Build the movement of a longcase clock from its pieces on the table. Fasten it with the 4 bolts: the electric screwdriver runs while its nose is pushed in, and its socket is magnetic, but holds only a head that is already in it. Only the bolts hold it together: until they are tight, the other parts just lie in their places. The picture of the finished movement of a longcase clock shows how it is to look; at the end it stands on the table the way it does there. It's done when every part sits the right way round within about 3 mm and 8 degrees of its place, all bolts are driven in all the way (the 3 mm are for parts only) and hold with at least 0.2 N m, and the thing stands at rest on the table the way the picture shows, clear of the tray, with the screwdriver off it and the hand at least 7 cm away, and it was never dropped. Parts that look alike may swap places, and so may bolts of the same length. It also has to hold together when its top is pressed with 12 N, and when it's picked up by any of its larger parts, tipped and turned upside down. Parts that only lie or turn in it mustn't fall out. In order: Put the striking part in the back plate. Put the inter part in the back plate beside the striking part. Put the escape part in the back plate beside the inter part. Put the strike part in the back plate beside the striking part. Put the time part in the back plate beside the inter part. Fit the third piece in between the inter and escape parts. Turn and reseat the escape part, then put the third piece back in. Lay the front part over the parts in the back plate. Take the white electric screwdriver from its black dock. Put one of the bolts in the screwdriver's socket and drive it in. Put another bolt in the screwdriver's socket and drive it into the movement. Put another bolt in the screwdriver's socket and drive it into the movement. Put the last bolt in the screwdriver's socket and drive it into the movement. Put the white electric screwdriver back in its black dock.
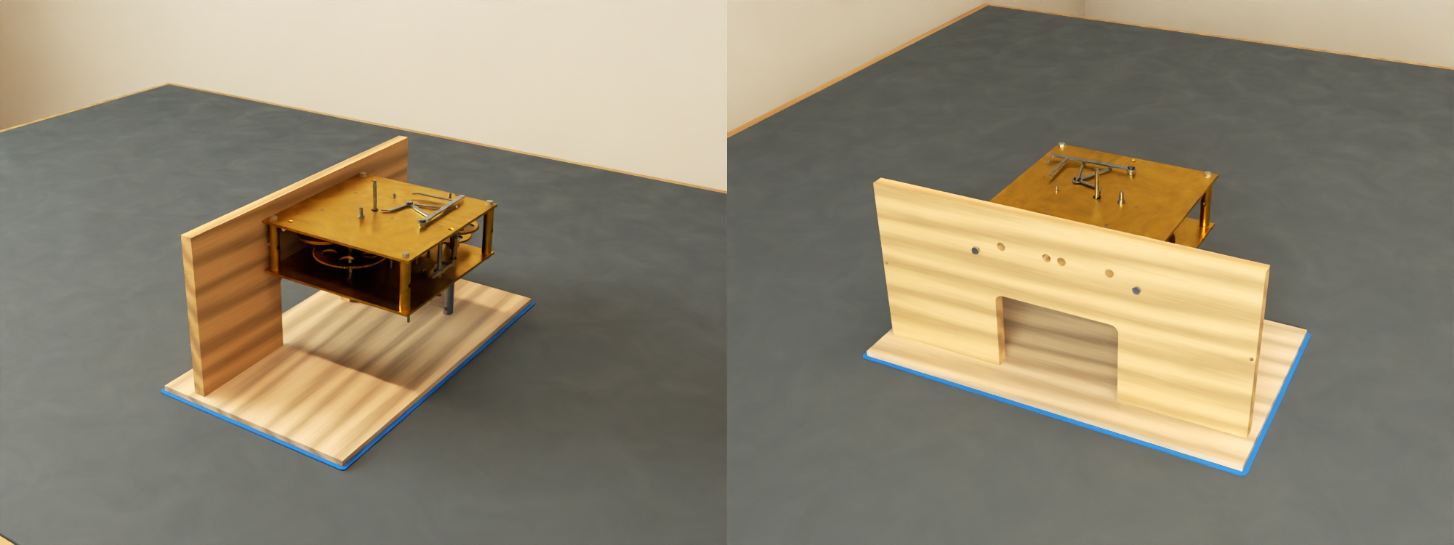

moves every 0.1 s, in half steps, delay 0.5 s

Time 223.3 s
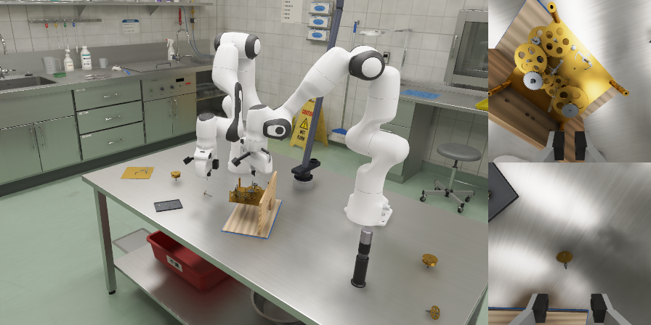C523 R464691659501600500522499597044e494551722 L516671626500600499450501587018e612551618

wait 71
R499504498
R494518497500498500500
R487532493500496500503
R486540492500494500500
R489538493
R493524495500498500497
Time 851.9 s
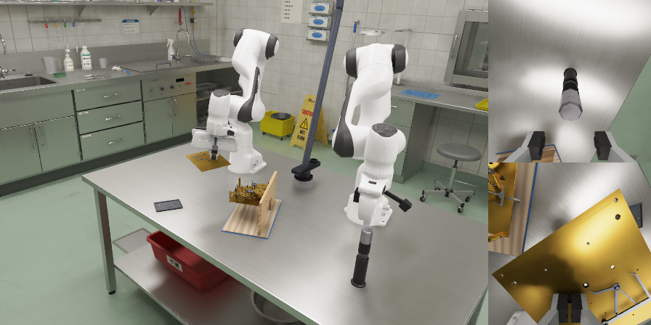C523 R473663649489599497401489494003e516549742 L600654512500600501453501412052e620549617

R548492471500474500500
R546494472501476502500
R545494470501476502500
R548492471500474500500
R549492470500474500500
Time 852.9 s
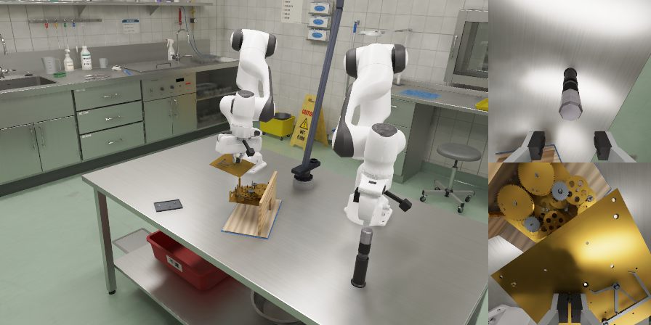C523 R499659634490599495415489449003e513549737 L600654512500600501453501412052e620549617

R526530485
R510534494497496499500
R502522499
hold
R500496500500500500500
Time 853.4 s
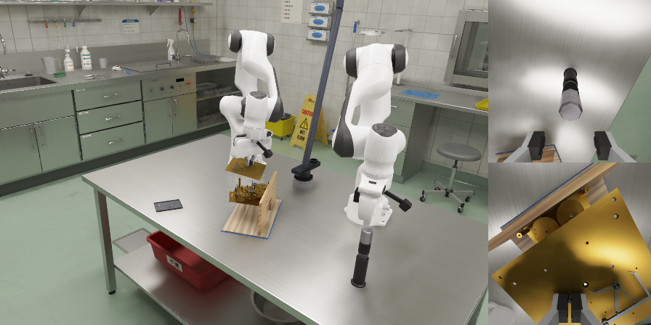C523 R511659626491599494429489430003e510549730 L600654512500600501453501412052e620549617

hold
hold
R500498500498500501500
hold
hold
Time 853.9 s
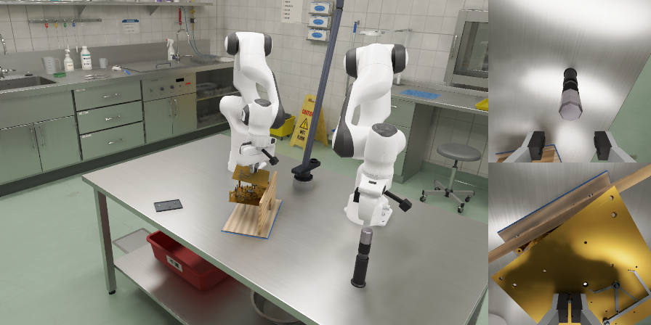C523 R515666624491599492433488427003e507550724 L600654512500600501453501412052e620549617

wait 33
R500498500
R500502500498504504500
R500504500498510505500
R501506502499512507500
R501506502499512507500
R502508499498510508500
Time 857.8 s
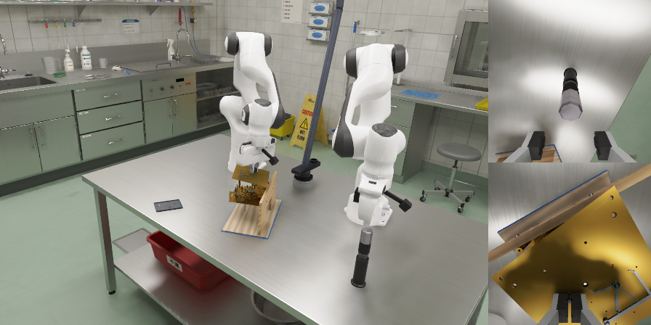C523 R515666624491599492433488427003e507550724 L600654512500600501453501412052e620549617

R501510497497510506500
R500512500
R501512502501502502500
hold
R500500500
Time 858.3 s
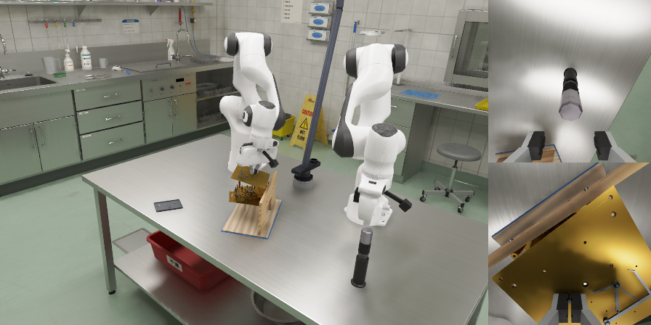C523 R515667624485599493428484433003e507550723 L600654512500600501453501412052e620549617

hold
hold
hold
hold
hold
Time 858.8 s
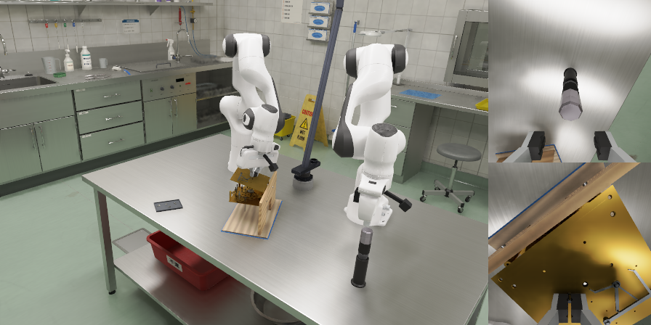C523 R515670624482598493426482436003e505551720 L600654512500600501453501412052e620549617

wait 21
R502498499498502501500
R502500499497504499500
R502500499498504497500
R500502500
R500504500
hold
hold
R500498500
R500500500
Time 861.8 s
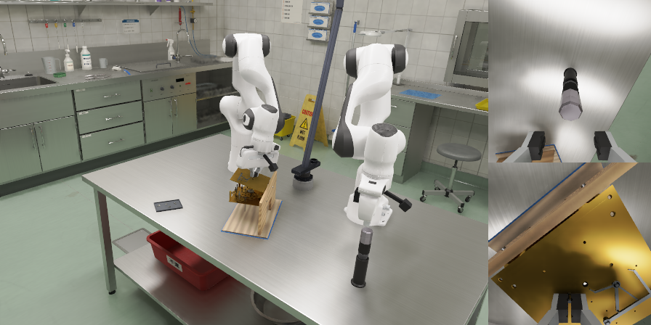C523 R515671624483598493424482438003e505551720 L600654512500600501453501412052e620549617

hold
R500500500
hold
R500500500
R500500500
hold
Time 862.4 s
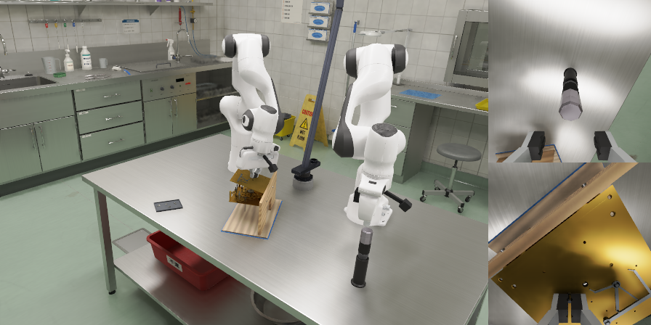C523 R515672624483598493424482438003e504551719 L600654512500600501453501412052e620549617

R500500500
hold
hold
hold
hold
hold
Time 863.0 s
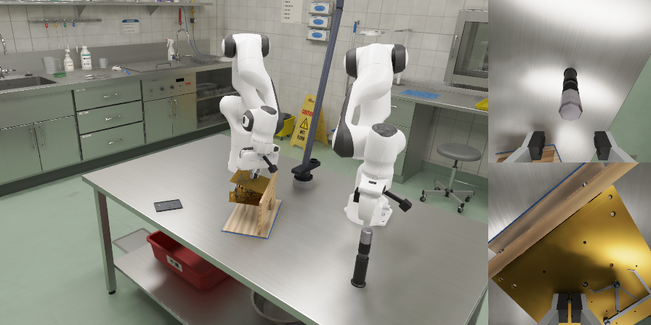C523 R515672624483598493424482438003e504551718 L600654512500600501453501412052e620549617

R500498500
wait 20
R500500500499500498500
R498500501499500494500
R498502501499500489500
R498506501498500488500
R500506500498500488500
R500506500496500489500
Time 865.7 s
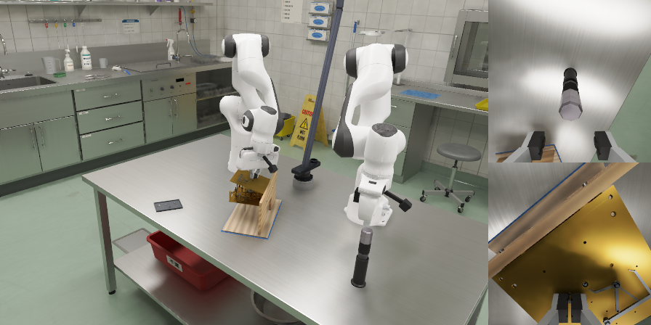C523 R515672624483598493424482438003e504551718 L600654512500600501453501412052e620549617

R500504500496500489500
R500504500495500487500
R500504500495500487500
R500506500496500489500
R500506500497500490500
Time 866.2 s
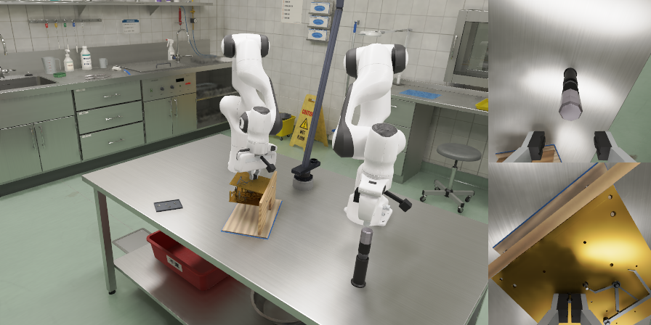C523 R515674624494599491422490438003e503551718 L600654512500600501453501412052e620549617

R500508500
R500504500498502497500
hold
R500498500
hold
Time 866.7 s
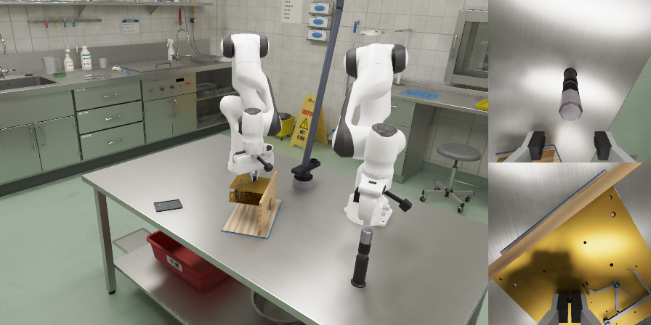C523 R515676624505599488422497438003e503552718 L600654512500600501453501412052e620549617

hold
hold
hold
hold
hold
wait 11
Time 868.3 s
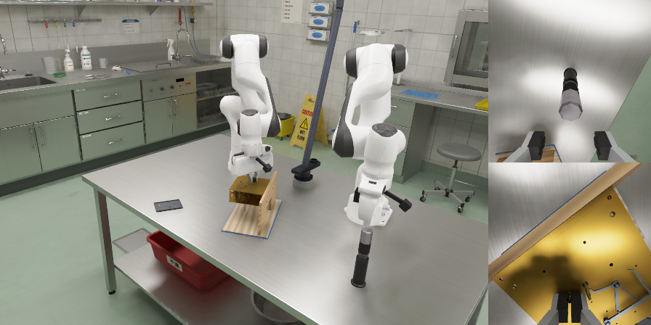C523 R515677624508599487421498438003e502552717 L600654512500600501453501412052e620549617

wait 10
R500502500497498499500
R498504501
R498504501
hold
R500502500
hold
hold
R498500501
R498502501
R500502500500498500500
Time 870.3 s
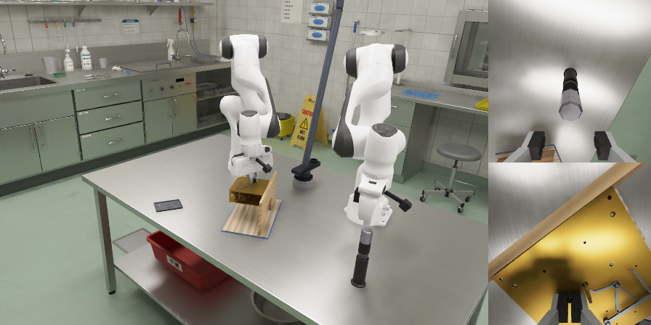C523 R515678624509599486422498438003e501552716 L600654512500600501453501412052e620549617

R500502500
R500500500500500500500
R500500500498502501500
hold
hold
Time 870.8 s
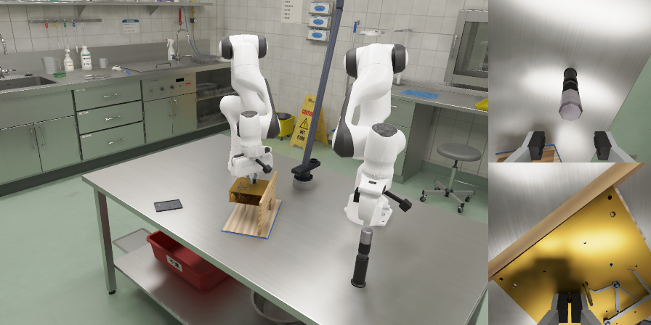C523 R515678624508599486422498438003e501552715 L600654512500600501453501412052e620549617

hold
hold
R498500501500498500500
hold
R498500501500500500500
